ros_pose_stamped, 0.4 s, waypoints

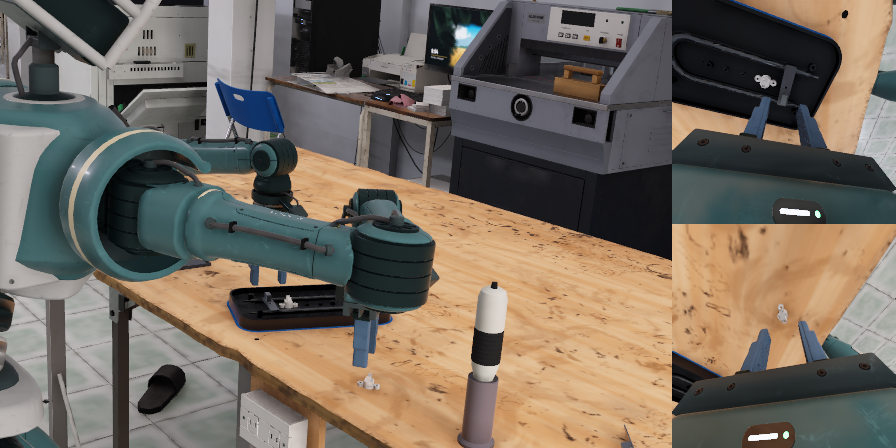R 366 -290 55, 1 1 -100, -83 -55 -1, 40. L 429 18 62, 0 0 -100, -93 37 0, 38. Base. Camera -483 -1133 592, 65 71 -28, 75 -66 6
right_pose: {position: {x: 0.3662, y: -0.2905, z: 0.0545}, orientation: {x: -0.881, y: 0.474, z: -0.003, w: 0.005}}
right_gripper: {position: 0.0401}
left_pose: {position: {x: 0.4291, y: 0.0177, z: 0.0618}, orientation: {x: -0.561, y: 0.828, z: 0.003, w: 0.001}}
left_gripper: {position: 0.0379}
base: {forward: 0.0000, left: 0.0000, turn_left: 0.000}

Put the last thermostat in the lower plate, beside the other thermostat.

right_pose: {position: {x: 0.3679, y: -0.2930, z: 0.0487}, orientation: {x: -0.883, y: 0.470, z: -0.003, w: 0.005}}
right_gripper: {position: 0.0141}
